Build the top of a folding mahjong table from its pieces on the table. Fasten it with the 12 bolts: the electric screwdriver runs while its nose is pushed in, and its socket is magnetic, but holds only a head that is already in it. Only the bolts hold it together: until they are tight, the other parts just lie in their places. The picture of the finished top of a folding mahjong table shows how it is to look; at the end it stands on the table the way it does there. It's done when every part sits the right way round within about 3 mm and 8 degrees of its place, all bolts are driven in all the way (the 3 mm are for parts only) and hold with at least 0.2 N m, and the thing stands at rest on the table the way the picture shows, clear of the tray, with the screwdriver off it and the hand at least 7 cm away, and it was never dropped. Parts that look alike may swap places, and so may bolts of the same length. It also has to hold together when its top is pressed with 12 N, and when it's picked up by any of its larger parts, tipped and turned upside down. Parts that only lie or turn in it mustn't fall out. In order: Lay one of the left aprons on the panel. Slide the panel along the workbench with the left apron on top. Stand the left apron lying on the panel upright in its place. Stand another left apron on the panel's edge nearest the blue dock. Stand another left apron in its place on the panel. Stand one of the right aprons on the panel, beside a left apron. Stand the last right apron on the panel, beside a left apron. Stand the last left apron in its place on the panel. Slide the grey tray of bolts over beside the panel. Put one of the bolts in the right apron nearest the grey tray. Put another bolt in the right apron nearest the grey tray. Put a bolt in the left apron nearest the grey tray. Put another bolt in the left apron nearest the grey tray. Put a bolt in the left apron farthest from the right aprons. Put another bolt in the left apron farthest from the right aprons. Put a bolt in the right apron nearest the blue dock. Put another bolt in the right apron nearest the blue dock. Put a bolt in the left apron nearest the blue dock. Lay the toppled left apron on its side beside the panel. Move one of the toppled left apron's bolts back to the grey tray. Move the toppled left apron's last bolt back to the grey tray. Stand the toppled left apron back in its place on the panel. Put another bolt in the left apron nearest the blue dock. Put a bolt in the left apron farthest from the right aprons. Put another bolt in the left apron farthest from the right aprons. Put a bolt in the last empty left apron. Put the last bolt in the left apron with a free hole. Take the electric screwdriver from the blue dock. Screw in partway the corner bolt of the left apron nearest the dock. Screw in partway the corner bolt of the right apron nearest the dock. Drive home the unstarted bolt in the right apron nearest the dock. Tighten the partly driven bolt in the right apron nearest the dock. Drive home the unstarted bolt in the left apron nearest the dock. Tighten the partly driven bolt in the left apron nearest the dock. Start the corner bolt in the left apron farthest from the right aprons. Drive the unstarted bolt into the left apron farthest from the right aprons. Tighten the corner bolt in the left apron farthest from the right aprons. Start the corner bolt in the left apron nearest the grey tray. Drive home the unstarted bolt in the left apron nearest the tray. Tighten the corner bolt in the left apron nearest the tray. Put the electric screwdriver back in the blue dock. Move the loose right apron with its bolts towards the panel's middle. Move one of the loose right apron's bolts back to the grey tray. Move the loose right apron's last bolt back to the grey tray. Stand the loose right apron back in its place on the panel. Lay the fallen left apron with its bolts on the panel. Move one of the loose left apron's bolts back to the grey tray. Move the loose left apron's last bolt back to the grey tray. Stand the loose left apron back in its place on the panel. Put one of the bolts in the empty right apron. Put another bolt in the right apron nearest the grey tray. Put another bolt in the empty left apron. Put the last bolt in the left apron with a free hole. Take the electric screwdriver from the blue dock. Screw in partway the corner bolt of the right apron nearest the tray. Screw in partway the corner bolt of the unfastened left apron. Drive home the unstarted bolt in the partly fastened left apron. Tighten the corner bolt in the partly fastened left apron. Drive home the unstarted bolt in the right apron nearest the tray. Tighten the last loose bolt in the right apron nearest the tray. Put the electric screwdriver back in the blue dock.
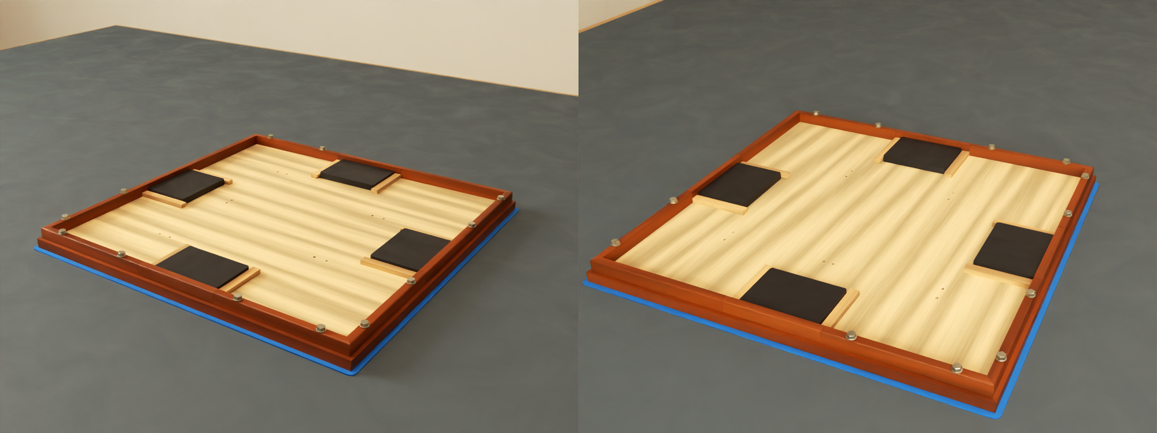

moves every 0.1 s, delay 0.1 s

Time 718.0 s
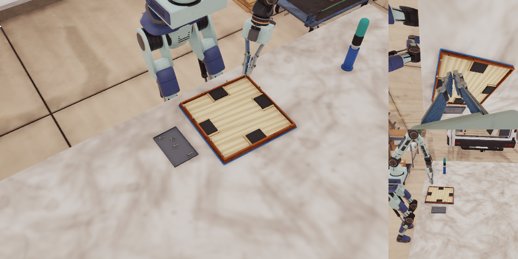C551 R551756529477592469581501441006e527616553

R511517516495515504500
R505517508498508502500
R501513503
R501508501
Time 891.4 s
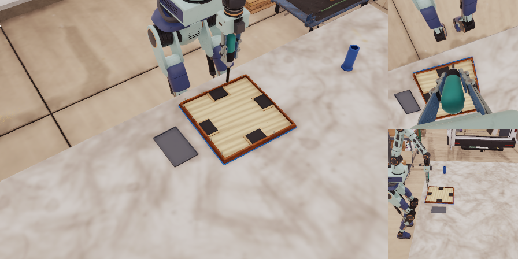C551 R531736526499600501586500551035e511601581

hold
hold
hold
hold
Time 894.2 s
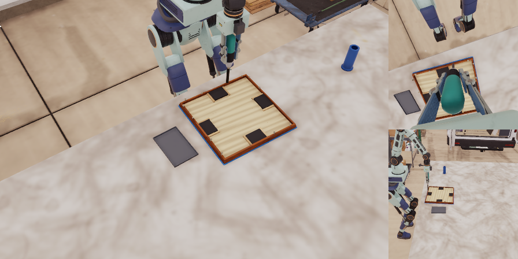C551 R531737526499600501586500551035e511601580

hold
hold
hold
R500503500
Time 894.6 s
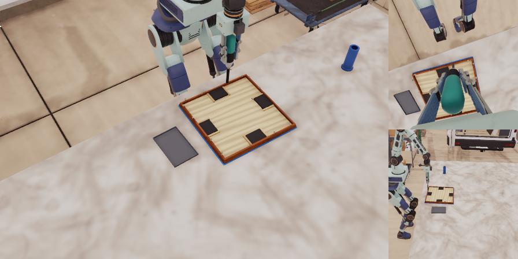C551 R531737526499600501586500551035e512601580

hold
hold
hold
hold
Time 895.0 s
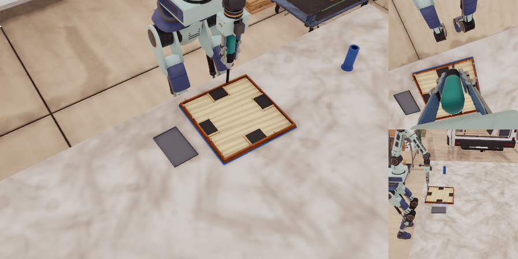C551 R531737526499600501586500551035e512601580

hold
R500503501
hold
hold
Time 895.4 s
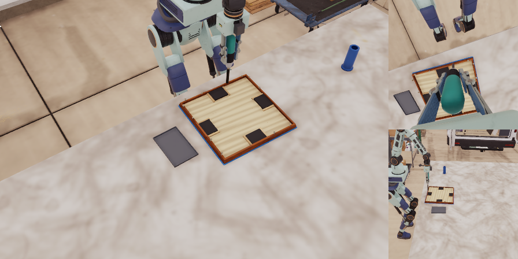C551 R531737526499600501586500551035e512601580

hold
R500503500
hold
hold
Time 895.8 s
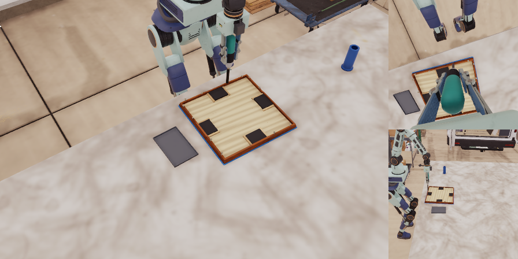C551 R531738526499600501586500551035e512601580

hold
hold
hold
R500498500
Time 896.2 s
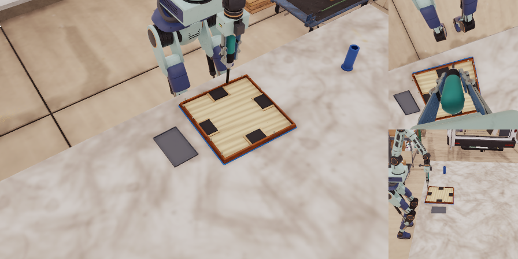C551 R531738526499600501586500551035e512601579

R500479500
R499461500
R499467500
R500487500
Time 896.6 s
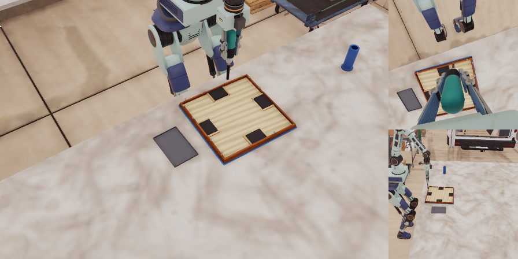C551 R531727526500600500586500551035e508599588

hold
hold
hold
hold
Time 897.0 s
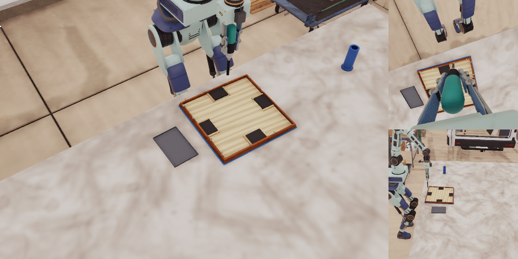C551 R531726526499600501586500551035e508599588

hold
hold
hold
hold
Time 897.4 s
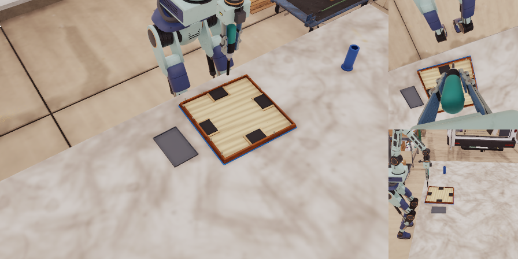C551 R531726526499600501586500551035e508599588

R505501503500501500500
R511503507
R520506512500501500500
R526508515500502500500
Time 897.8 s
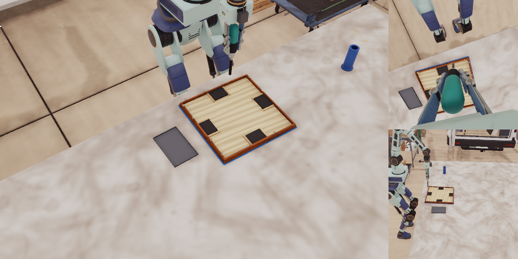C551 R534727528499600501587500550035e509599588

R527510516
R524511514500501499500
R515510510500501499500
R507508505
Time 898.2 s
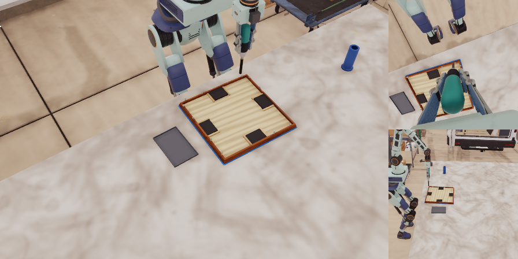C551 R545732534499600501588500548035e512599586

R502506502
R501504500
hold
hold
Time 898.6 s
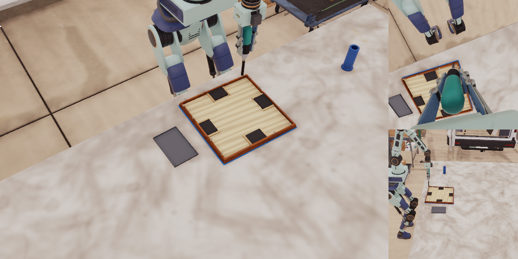C551 R546735535500600501588500548035e514600585

hold
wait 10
R500502500
R500505500
R500505500
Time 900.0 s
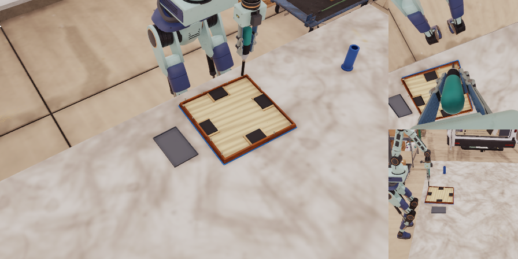C551 R546736535500600501588500548035e514600584

R500503501
R500502501
R500504500
hold
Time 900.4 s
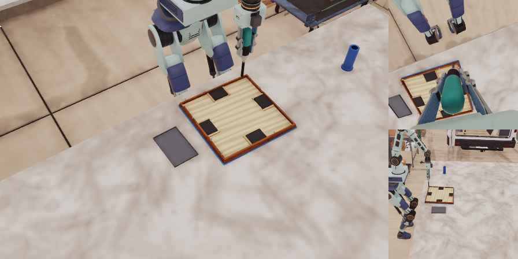C551 R546737535499600500588500548035e515600583

hold
hold
R500503501
hold
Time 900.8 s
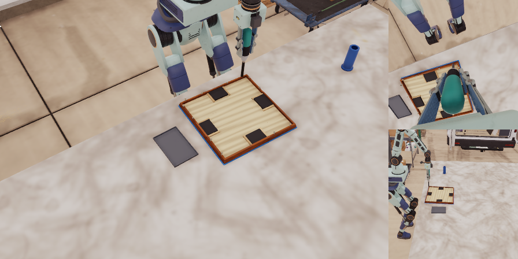C551 R546737535499600500588500548035e515601583

hold
hold
R500503500
hold
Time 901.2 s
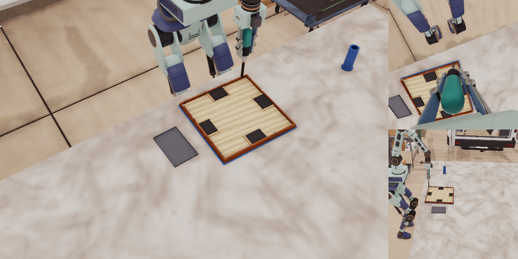C551 R546737535499600500588500548035e515601583

hold
hold
R500503500
hold
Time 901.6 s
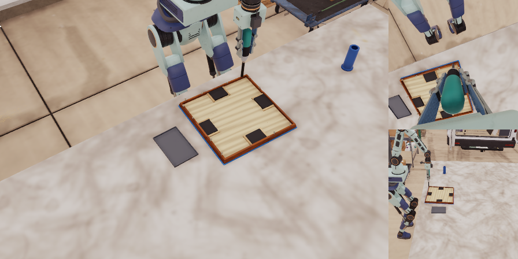C551 R546738535499600501588500548035e515601582

R500503500
hold
hold
hold
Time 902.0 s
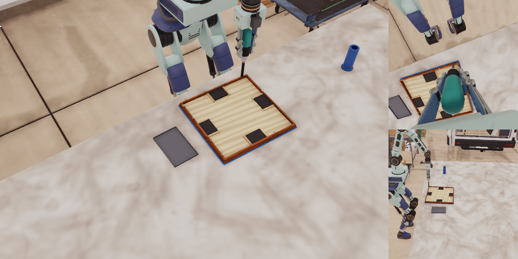C551 R546738535499600501588500548035e515601582

hold
hold
R500490501
R501468501
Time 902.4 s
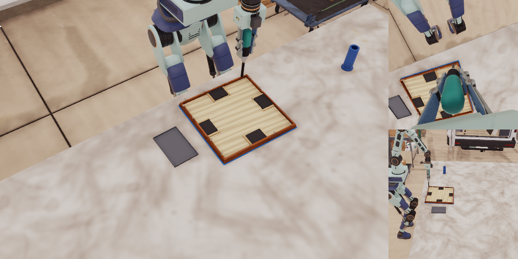C551 R546736535499600501588500548035e514600584

R501462501
R500477500
hold
hold
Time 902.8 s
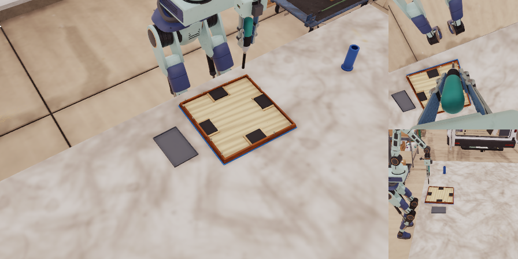C551 R546726535500600500588500548035e510598591

hold
hold
hold
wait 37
R503499496
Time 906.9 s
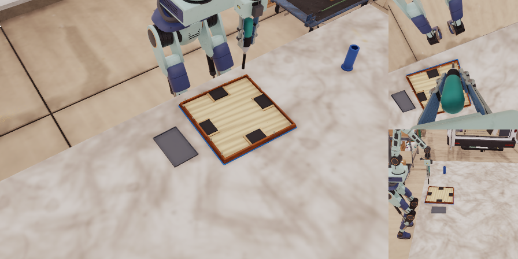C551 R546727535500600501588500548035e510598590

R506501490
R510504484
R513505478
R516506475
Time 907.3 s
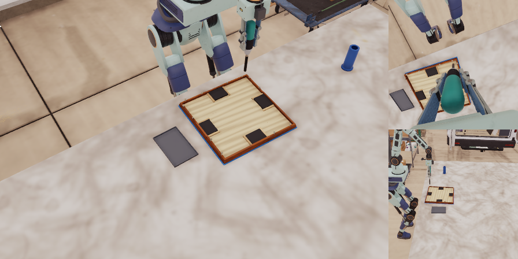C551 R549728530499600501588500548035e515600584

R516506475
R516506475
R515505477
R511503483
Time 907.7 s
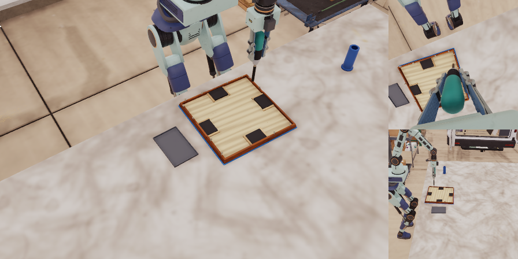C551 R556731519499600501588500548035e521605573

R506501490
R503500495
hold
hold
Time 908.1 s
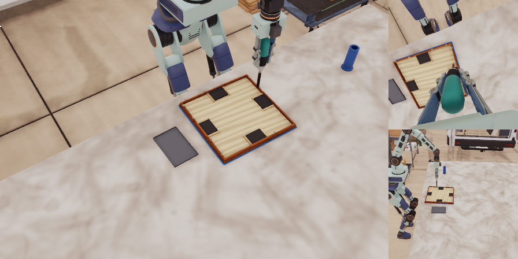C551 R559732515500600501588500548035e522606571

hold
hold
hold
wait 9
R500499501500503500500
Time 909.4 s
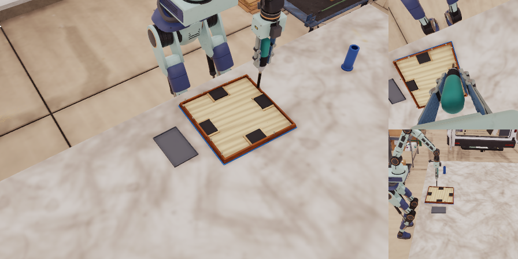C551 R559732515500600501588500548035e522606571

R501499503500506500500
R503499505500509500500
R505499506500512500500
R505501505500511500500
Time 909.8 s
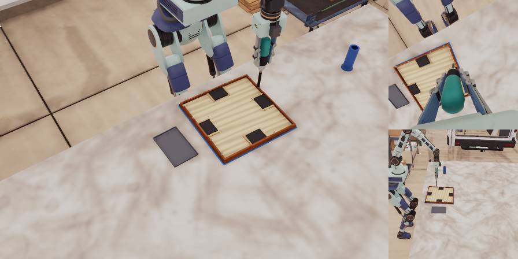C551 R560732517500600501593500536035e523606572

R503502504500509500500
R501502502500505500500
R500501501
hold
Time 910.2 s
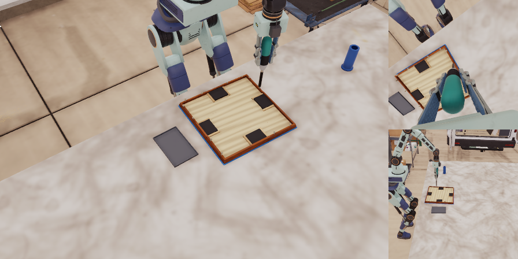C551 R561733517500600500596500528035e524606573

R500500500
hold
hold
hold
hold
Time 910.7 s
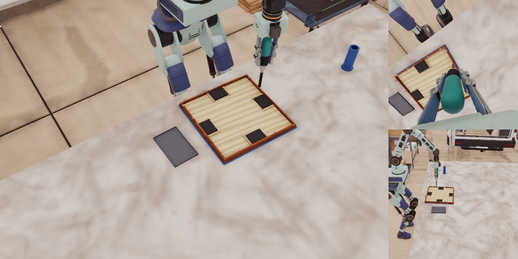C551 R561734517500600500596500528035e524606572

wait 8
R500501500
R500503500
hold
hold
R500499501
